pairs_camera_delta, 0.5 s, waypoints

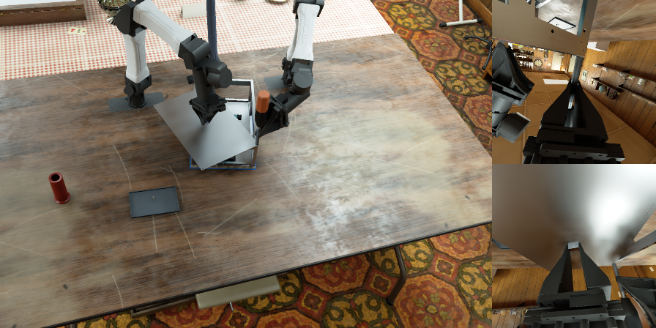R -131 -139 1604, 13 85 51, 82 -38 42, 17. L 41 -94 1552, -75 62 -25, 66 63 -42, 10. Camera 2071, 9 -62 -78

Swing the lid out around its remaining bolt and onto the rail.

R: position x=+23 y=-31 z=+26 rotation rx=-1.1 ry=+9.3 rz=+11.2 grip=-10 | L: position x=+0 y=+0 z=+0 rotation rx=-0.1 ry=+0.0 rz=-0.1 grip=-10
